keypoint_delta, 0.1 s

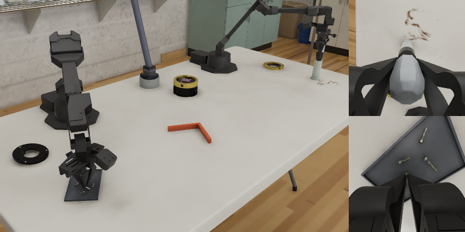R -253 687 898, 0 100 1, 49 -1 87, 2. L 765 550 1868, 0 100 0, -51 0 -86, 33. Camera 703, 1 45 89, 100 -2 0

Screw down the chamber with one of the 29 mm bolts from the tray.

R505484502504499501500499493 L499482500502499504498499496
